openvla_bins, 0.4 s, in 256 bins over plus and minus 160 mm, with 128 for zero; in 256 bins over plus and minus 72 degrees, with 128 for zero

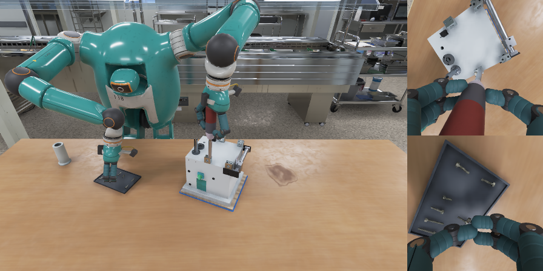R -335 157 822, -18 90 41, 18 44 -88, 0, tips 0 -6 128, 12 4 130, -12 5 130. L 22 -10 653, -8 77 63, 53 57 -62, 21, tips 0 19 129, 12 -17 130, -12 -21 129. Base. Camera 607, 0 -84 -54

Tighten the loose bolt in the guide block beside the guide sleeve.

128 128 128 128 128 128 0 128 128 128 128 128 128 128 128 128 127 130 129 128 128 128 12 128 128 128 128 128 128 128 128 128 128 128 128
